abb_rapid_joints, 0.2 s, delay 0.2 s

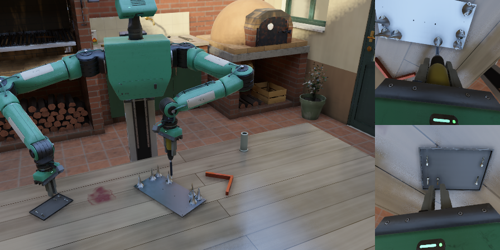R joints 71 70 -102 100 -103 61 158, 502 -450 801, 0 1 -100, 83 -56 0, 12. L joints 84 30 -100 109 80 -78 22, 508 70 925, 1 -2 -100, -86 -52 0, 34. Torso joints 686. Base. Camera 1768 -149 1637, -88 21 -42, 24 97 -2
T_ROB_R: MoveAbsJ [70.9,69.5,-102.2,99.9,-102.7,61.2,158.3], vmax, fine, tool0;
T_ROB_R: g_MoveTo 11.7;
T_ROB_L: MoveAbsJ [84.3,29.6,-100.3,109.2,80.3,-78.1,22.3], vmax, fine, tool0;
T_ROB_L: g_MoveTo 34.0;
Set_torso [685.6];
Set_base [0.0,0.0,0.0];

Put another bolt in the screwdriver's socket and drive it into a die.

T_ROB_R: MoveAbsJ [69.4,68.6,-102.6,98.7,-104.0,59.9,158.6], vmax, fine, tool0;
T_ROB_L: MoveAbsJ [84.4,29.6,-100.2,109.3,80.5,-78.2,22.3], vmax, fine, tool0;
T_ROB_L: g_MoveTo 0.4;
